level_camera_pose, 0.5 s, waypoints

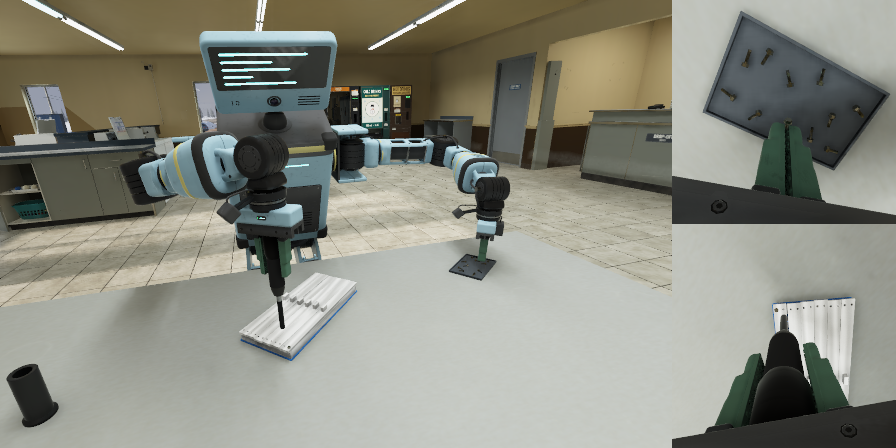R -125 272 555, 1 100 0, -93 0 36, 34. L 423 432 905, -3 100 1, 44 1 90, 2. Base. Camera 474, -1 32 95, 100 4 0
R469568389501600500407500536034 L606608476497600501544501590002 B500500500

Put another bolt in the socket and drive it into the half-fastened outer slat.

R469568389501600500407500536000 L564601457454586521543500590000
